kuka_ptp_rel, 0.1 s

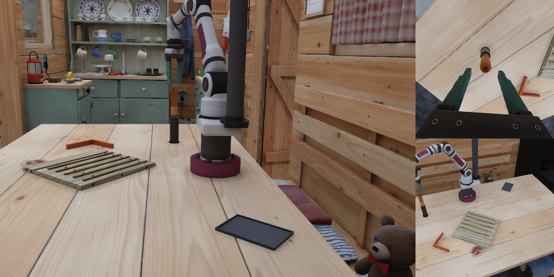R joints 74 26 78 -27 91 -59, 122 -420 1025, 0 0 -100, 67 74 0, 56. Camera 188 1221 1149, -13 -97 -22, -99 12 2

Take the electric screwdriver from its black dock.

PTP_REL {A1 -0.08, A2 0.45, A3 1.99, A4 1.19, A5 -3.10, A6 1.28}
